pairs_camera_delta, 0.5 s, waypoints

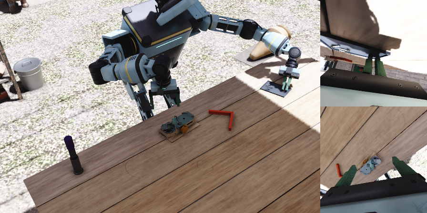R 23 -8 1659, 8 78 62, -99 11 -1, 104. L 707 -103 2092, -31 95 -11, 88 24 -42, 9. Base. Camera 1288, -8 -78 -62

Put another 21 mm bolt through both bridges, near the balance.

R: position x=-1 y=-1 z=-1 rotation rx=+0.1 ry=+0.2 rz=-0.3 | L: position x=-7 y=-15 z=-12 rotation rx=+0.0 ry=-0.3 rz=-0.2 grip=-8 | base forward=+0 left=+0 turn_left=+0.0
